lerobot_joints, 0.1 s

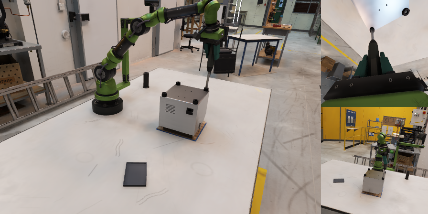R joints -8 35 1 42 -123 -116 155, 510 150 349, 9 34 -93, -97 25 0, 33. Camera 752 -830 563, -40 80 -45, 88 47 5
{"j1.pos": -8.2, "j2.pos": 34.8, "j3.pos": 1.3, "j4.pos": 42.0, "j5.pos": -123.3, "j6.pos": -115.6, "j7.pos": 155.1, "grip.pos": 36}

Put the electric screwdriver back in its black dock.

{"j1.pos": -8.2, "j2.pos": 34.9, "j3.pos": 1.3, "j4.pos": 41.9, "j5.pos": -123.3, "j6.pos": -115.9, "j7.pos": 155.3, "grip.pos": 1}
